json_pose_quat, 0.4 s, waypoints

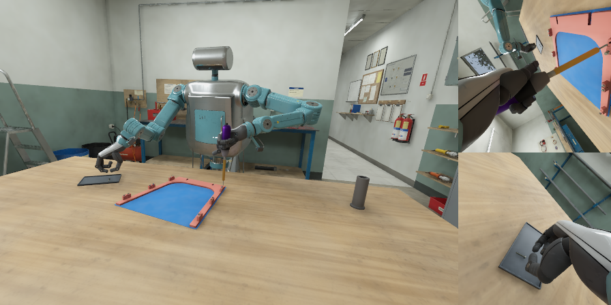R 626 -213 31, 7 5 -100, 64 -77 1, 0, tips 18 37 106, 19 58 108, 7 43 74. L 542 269 186, 94 0 -35, 0 100 0, 0, tips 65 -96 79, 21 -30 76, 5 -27 63. Base. Camera 1187 598 353, -89 -40 -24, -42 91 4
{"right": {"position": [0.626, -0.213, 0.031], "rotation": [0.010, -0.939, -0.342, -0.042], "gripper": 0.000, "thumb": [0.018, 0.037, 0.106], "index": [0.019, 0.058, 0.108], "middle": [0.007, 0.043, 0.074]}, "left": {"position": [0.542, 0.269, 0.186], "rotation": [0.572, 0.002, 0.821, 0.000], "gripper": 0.000, "thumb": [0.065, -0.096, 0.079], "index": [0.021, -0.030, 0.076], "middle": [0.005, -0.027, 0.063]}, "base": [0.000, 0.000, 0.000]}

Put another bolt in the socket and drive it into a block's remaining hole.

{"right": {"thumb": [0.017, 0.036, 0.106], "index": [0.018, 0.058, 0.107], "middle": [0.006, 0.043, 0.075]}, "left": {"position": [0.542, 0.276, 0.188], "rotation": [0.569, 0.002, 0.822, -0.001], "thumb": [0.065, -0.095, 0.080], "index": [0.022, -0.030, 0.067], "middle": [0.006, -0.032, 0.057]}}
